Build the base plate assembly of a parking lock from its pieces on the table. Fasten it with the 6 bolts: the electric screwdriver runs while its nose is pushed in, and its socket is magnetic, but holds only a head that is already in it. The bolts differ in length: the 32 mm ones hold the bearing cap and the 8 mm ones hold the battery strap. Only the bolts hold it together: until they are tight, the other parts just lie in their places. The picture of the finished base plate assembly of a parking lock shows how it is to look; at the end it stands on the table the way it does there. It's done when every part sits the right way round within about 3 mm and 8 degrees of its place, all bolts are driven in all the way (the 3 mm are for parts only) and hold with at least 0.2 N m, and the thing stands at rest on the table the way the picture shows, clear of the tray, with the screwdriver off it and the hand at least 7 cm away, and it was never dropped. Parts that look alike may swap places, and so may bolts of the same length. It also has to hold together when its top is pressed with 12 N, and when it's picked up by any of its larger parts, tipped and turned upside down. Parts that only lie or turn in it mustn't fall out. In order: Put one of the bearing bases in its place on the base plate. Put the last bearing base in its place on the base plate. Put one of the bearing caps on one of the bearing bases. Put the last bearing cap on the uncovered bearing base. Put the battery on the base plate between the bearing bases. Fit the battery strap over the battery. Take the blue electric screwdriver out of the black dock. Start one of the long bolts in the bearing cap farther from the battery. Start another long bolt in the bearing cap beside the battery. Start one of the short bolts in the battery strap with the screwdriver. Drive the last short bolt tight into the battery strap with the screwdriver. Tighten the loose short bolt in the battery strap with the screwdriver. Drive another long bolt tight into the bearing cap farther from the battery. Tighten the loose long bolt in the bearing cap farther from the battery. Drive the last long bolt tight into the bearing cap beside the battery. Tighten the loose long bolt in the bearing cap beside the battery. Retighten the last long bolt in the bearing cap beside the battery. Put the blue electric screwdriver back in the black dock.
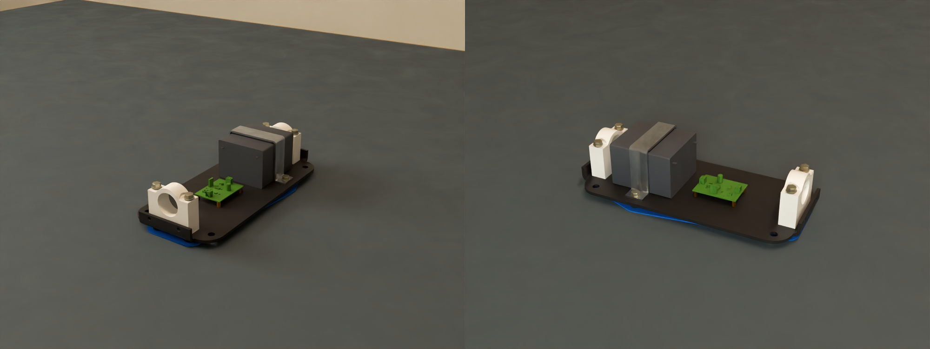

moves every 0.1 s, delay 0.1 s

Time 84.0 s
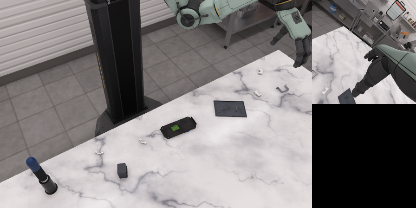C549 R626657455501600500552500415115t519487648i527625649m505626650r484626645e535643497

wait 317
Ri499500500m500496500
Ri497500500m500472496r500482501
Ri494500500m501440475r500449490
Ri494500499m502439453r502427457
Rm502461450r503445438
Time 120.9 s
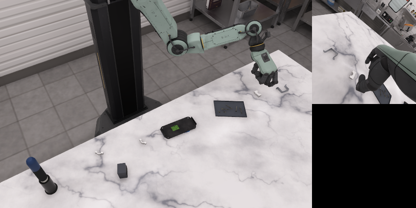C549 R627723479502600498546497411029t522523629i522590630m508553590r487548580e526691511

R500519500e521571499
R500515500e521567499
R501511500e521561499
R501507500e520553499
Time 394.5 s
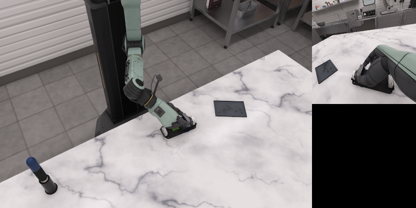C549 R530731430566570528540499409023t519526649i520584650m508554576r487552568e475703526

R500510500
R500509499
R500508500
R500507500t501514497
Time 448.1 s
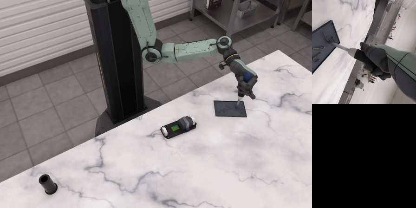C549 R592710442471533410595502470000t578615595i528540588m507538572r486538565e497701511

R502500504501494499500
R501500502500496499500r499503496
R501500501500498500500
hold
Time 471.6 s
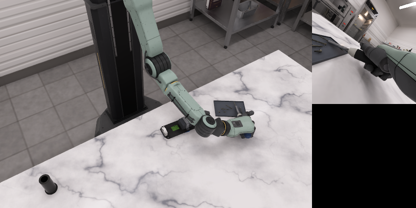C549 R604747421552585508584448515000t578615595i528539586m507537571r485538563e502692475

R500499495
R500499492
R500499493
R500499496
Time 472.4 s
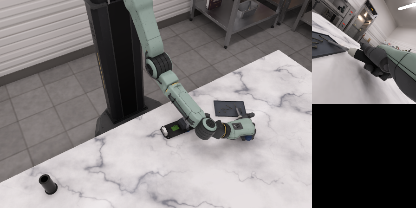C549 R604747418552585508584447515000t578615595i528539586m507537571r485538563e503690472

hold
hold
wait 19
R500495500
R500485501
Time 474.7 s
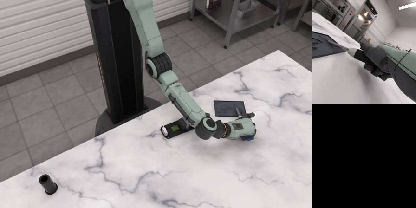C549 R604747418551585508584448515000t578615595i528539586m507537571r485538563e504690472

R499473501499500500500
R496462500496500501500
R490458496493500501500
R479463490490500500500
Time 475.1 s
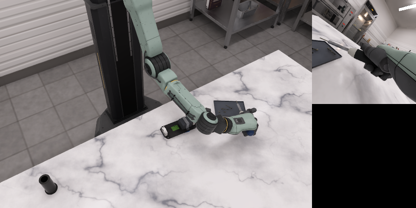C549 R604737418551586505584449517000t578615595i528539586m507537571r485538563e501692476

R468470486488500500500
R463473485487500501500
R462473486486499501500r500503496
R462474488484499501500
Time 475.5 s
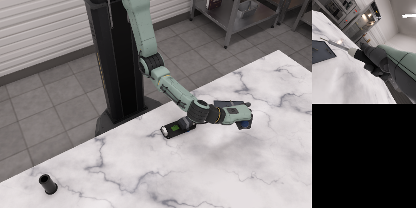C549 R591722412551585489584453525000t578615595i528539586m507537571r485538563e495696480

R463475490483500501500
R463476493483500502500i501500495
R464477495483500502500
R466478497483500501500
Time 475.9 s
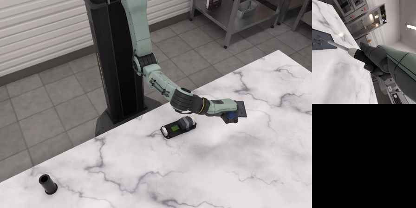C549 R575711407550580468585462537000t578615595i528539586m507537571r485537562e488698486

R468479499483499501500
R467480500483499501500
R466481501484500501500
R465483502484500502500
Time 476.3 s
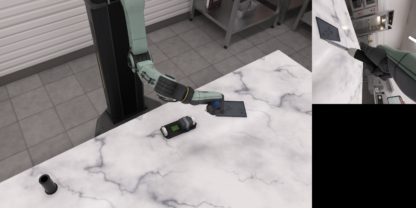C549 R560701406550570448585474546000t578615595i528539586m507537571r485537562e482701493

R464485501483500502500
R463486501483500501500
R460487501483500501500
R457489500483500501500
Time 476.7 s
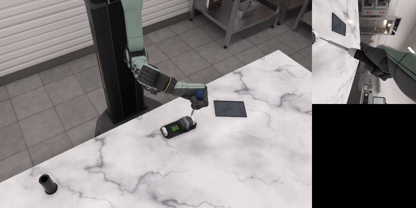C549 R544693406549554432585488551000t578615595i528539586m507537571r485537562e477703502

R457493498484500501500
R459498496487500501500
R465503494491500501500
R476508493
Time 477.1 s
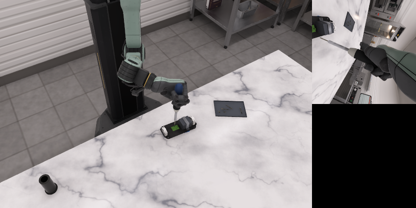C549 R526689406549537421585501553000t578615595i528539586m507537571r485537562e475703509

R487509494
R495505496
hold
hold
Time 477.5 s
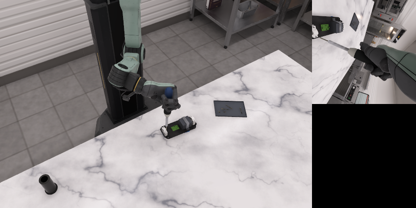C549 R519692404549534420585503553000t578615595i528539586m507537571r485537562e475703510

hold
hold
hold
hold
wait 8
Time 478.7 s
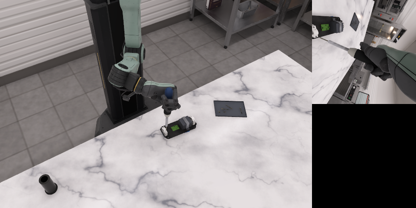C549 R519692404548534419585504553000t578615595i528539586m507537571r485537562e475703510

hold
hold
hold
hold
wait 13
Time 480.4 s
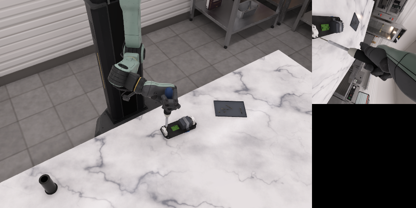C549 R519692404548534419585504553000t578615595i528539586m507537571r485537562e475703510

hold
hold
hold
hold
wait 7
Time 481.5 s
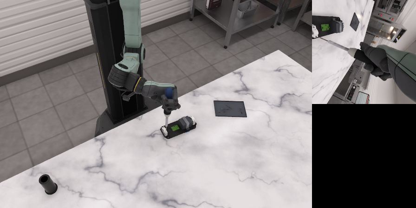C549 R519692404548534419585504553000t578615595i528539586m507537571r485537562e475703510

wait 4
R500501501
R500503500
R500505499
R500505499
R500504500
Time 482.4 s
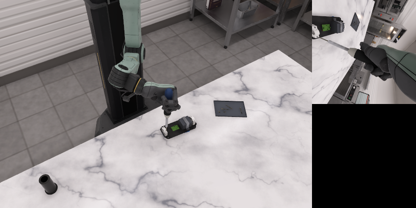C549 R519693403548534419585504553000t578615595i528539586m507537571r485537562e475703510

hold
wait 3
R500500500
hold
hold
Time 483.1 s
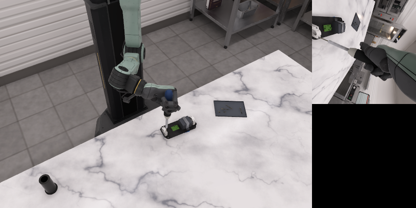C549 R519695403548534419585504553000t578615595i528539586m507537571r485537562e475703510

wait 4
R500500500
R500501500
R500501501
R500501501
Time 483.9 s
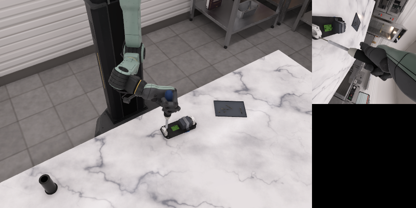C549 R519695403548534419585504553000t578615595i528539586m507537571r485537562e475703510

R499501500
R499501500
hold
R500501500
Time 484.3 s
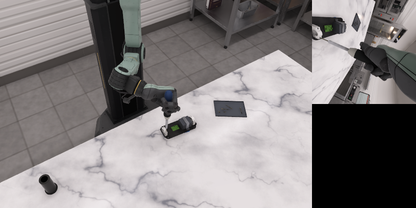C549 R519695403548534420585503553000t578615595i528539586m507537571r485537562e475703511

hold
hold
hold
hold
hold
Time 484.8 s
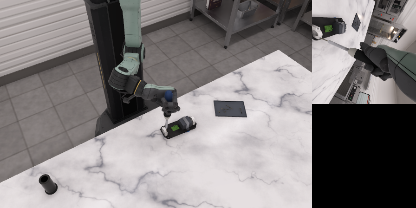C549 R519695403548535420585503553000t578615595i528539586m507537571r485537562e475703510

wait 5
R500499500
R500497500
R500496500
R500496500r499503496
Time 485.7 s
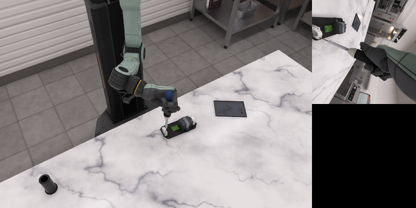C549 R519695403548535420585504553000t578615595i528539586m507537571r485537562e475703510

R500497500
Ri500500495
hold
hold
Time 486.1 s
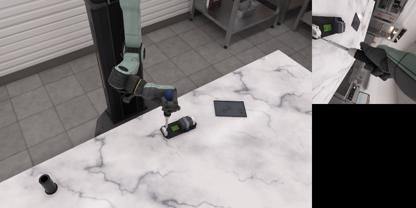C549 R519694403548534419585504553000t578615595i528538586m507537570r485537562e475703510

hold
hold
hold
hold
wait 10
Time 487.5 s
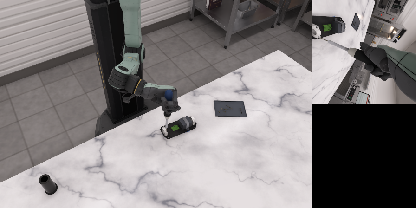C549 R519694403548534419585504553000t578615595i528538586m507537570r485537562e475703510

hold
hold
hold
hold
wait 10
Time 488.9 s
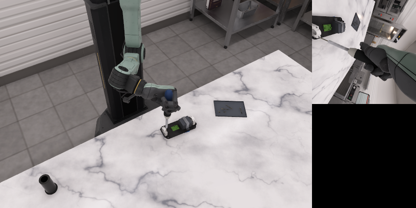C549 R519694403548534419585504553000t578615595i528538586m507537570r485537562e475703510

hold
hold
hold
hold
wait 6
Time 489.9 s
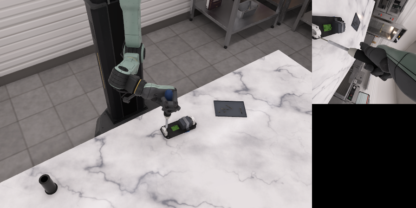C549 R519694403548534419585504553000t578615595i528538586m507537570r485537562e475703510

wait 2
R499500501
R499501501
hold
R500501500
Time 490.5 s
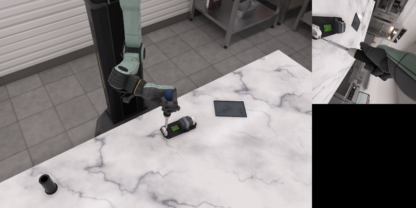C549 R519695403548534419585504553000t578615595i528538586m507537570r485537562e475703510

R500501500
R500501500
R500502501
R500502501
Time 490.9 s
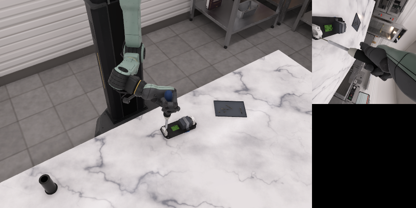C549 R519695403548534419585504553000t578615595i528538586m507537570r485537562e475703510

R500502500
hold
hold
hold
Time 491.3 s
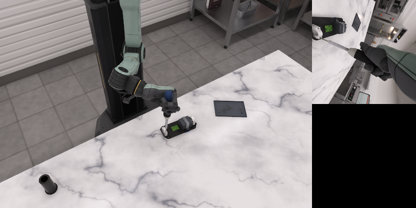C549 R519696403548535420585504553000t578615595i528538586m507537570r485537562e475703510

hold
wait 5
R500501500
R500499500
R500498500
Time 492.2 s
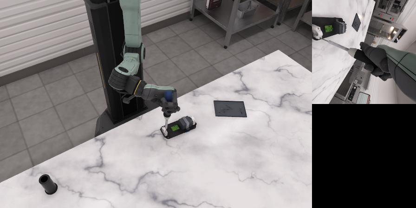C549 R519696403548535420585504553000t578615595i528538586m507537570r485537562e475703510

R500497500
R500496501
R500496501
R500498500
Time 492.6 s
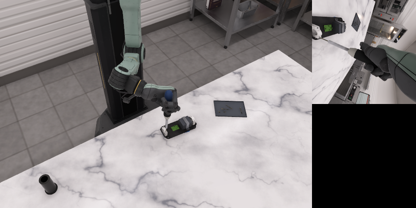C549 R519695403548534420585504553000t578615595i528538586m507537570r485537562e475703510

hold
hold
hold
hold
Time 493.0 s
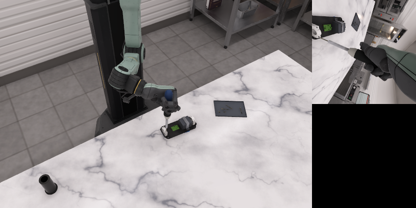C549 R519694403548534419585504553000t578615595i528538586m507537570r485537562e475703510

hold
hold
hold
hold
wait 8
